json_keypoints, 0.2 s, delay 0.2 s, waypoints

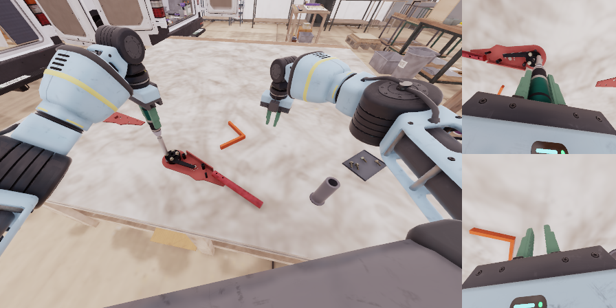R 696 -274 94, 0 0 -100, -62 -79 0, 22. L 651 164 186, -3 3 -100, 74 68 -1, 30. Base. Head -10 49. Camera 207 -14 497, 64 -11 -76, -17 -98 0
{"right": {"points": [695.8, -274.8, 213.7, 709.0, -258.1, 93.8, 683.3, -290.9, 93.7]}, "left": {"points": [655.2, 160.6, 306.1, 669.8, 180.8, 186.1, 632.9, 146.9, 186.4]}, "base": [0.0, 0.0, 0.000], "head": [-0.176, 0.857]}

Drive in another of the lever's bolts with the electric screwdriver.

{"right": {"points": [695.0, -275.2, 213.4, 708.7, -257.9, 93.7, 683.0, -290.6, 93.2]}, "left": {"points": [653.7, 161.1, 297.8, 657.7, 170.8, 177.8, 643.0, 157.3, 177.9]}, "base": [-0.1, -0.3, 0.000]}
